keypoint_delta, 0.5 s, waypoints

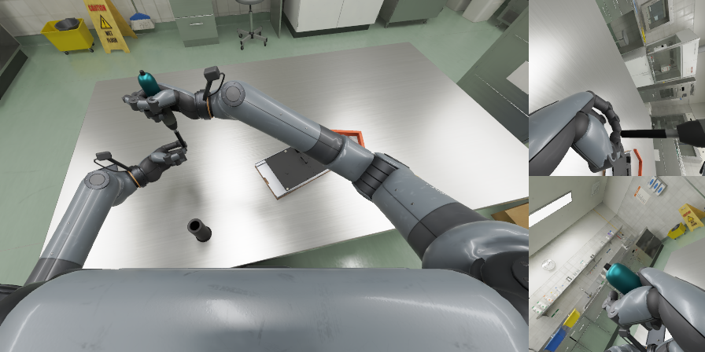R -276 290 317, -74 0 -67, -67 -1 74, 0, tips 38 59 105, 24 38 69, 6 37 69, -13 33 63. L -226 465 362, 96 -14 24, 14 -49 -86, 0, tips 18 -41 107, 24 -53 108, 6 -44 65, -13 -42 58. Base. Head 0 60. Camera 611, 0 87 50, 100 0 0

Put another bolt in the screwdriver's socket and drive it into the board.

R500500500500499500500499500t499503499i500509487m501508490r500509491 L501515521494467453504471462t502498500i500504497m500500499r500500499 B500500500 E499500
